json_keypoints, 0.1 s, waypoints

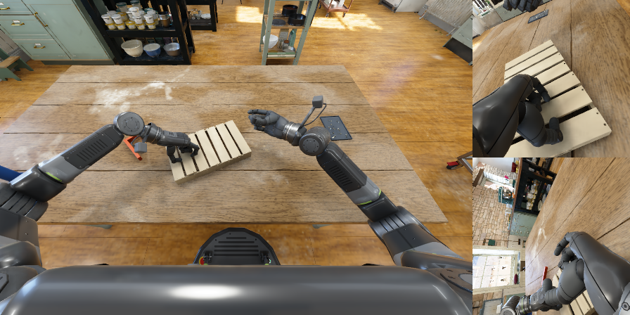R 499 -34 957, 9 99 15, 88 -1 -47, 30, tips 16 16 107, 16 78 107, 6 43 74, -10 40 66, -22 39 60. L 423 191 798, -21 -12 -97, -43 90 -2, 20, tips 16 -22 107, 17 -70 108, 6 -46 63, -10 -43 56, -22 -42 51. Base. Head 0 53. Camera 105 1 1321, 53 0 -85, 0 -100 0
{"right": {"points": [488.8, -152.5, 939.9, 477.3, -34.0, 969.0, 521.1, -34.4, 945.7], "thumb": [15.9, 16.0, 106.9], "index": [16.1, 78.0, 107.3], "middle": [6.2, 43.3, 74.2], "ring": [-10.0, 40.3, 66.0], "little": [-21.6, 38.9, 59.5]}, "left": {"points": [447.9, 205.8, 914.9, 414.5, 209.5, 798.0, 431.6, 173.1, 798.8], "thumb": [16.3, -22.3, 106.9], "index": [16.8, -69.5, 108.2], "middle": [6.1, -45.6, 62.5], "ring": [-9.9, -42.5, 56.3], "little": [-21.7, -41.6, 51.4]}, "base": [0.0, 0.0, 0.000], "head": [0.001, 0.931]}

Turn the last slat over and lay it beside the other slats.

{"right": {"points": [488.7, -153.1, 940.0, 477.1, -34.7, 969.2, 521.0, -35.0, 945.8], "thumb": [16.2, 15.9, 106.5], "index": [16.1, 77.6, 108.2], "middle": [6.2, 43.3, 74.3], "ring": [-10.1, 40.2, 65.2], "little": [-21.5, 39.0, 59.6]}, "left": {"points": [446.0, 205.1, 914.9, 413.6, 209.3, 797.6, 431.0, 172.5, 798.6], "thumb": [16.3, -21.3, 107.0], "index": [16.9, -70.5, 108.2], "middle": [6.1, -45.6, 62.4], "ring": [-10.0, -42.7, 56.0], "little": [-21.3, -41.0, 52.2]}, "base": [0.0, -0.1, 0.000], "head": [0.004, 0.931]}
